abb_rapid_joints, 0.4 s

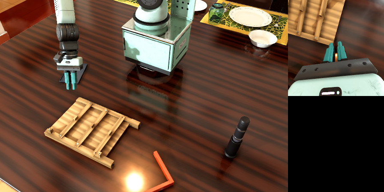R joints 73 60 43 126 66 -11 36, 388 -202 80, 41 21 -89, 46 -89 0, 14. Camera 919 451 813, -61 -34 -71, -49 87 0
MoveAbsJ [73.2,60.5,43.4,125.8,66.2,-11.2,36.0], vmax, fine, tool0;
g_MoveTo 14.0;

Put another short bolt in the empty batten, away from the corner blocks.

MoveAbsJ [99.1,77.0,56.0,132.7,44.2,-23.7,45.7], vmax, fine, tool0;
